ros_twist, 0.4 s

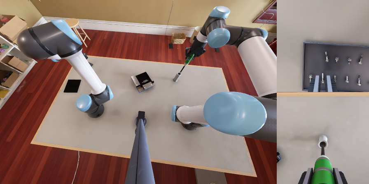R 476 -318 319, 0 0 -100, 0 -100 0, 31. L 560 686 54, 0 0 -100, -94 34 0, 8. Camera -100 7 842, 42 5 -91, 12 -99 0

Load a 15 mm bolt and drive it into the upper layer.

right_twist: {linear: {x: -0.039, y: 0.127, z: 0.017}, angular: {x: 0.00, y: 0.00, z: 0.00}}
right_gripper: {position: 0.000}
left_twist: {linear: {x: 0.000, y: 0.003, z: -0.039}, angular: {x: 0.01, y: 0.00, z: -0.15}}
left_gripper: {position: 0.009}
